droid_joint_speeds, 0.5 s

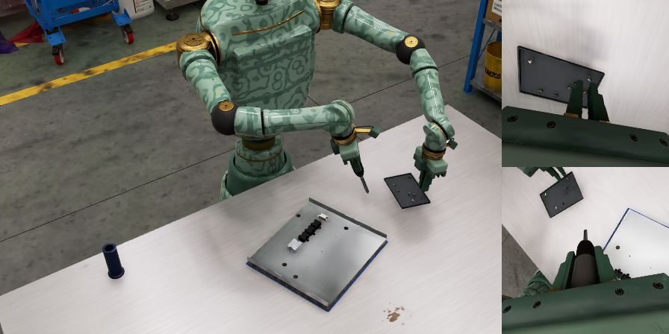R joints 90 16 -84 76 -113 88 -26, 544 13 225, 0 37 -93, 86 -48 -19, 29. L joints 87 28 -112 55 -94 71 -98, 590 254 50, -1 -11 -99, 98 -20 2, 9. Torso joints 327. Base. Camera 1606 -897 1380, -68 36 -64, 51 86 -5

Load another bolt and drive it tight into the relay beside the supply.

[0.24, 0.31, -0.32, 0.11, -0.08, 0.32, -0.28, 1.00, -0.05, -0.14, -0.05, -0.18, -0.06, 0.02, -0.02, 0.91, 0.000, 0.000, 0.000, 0.000]
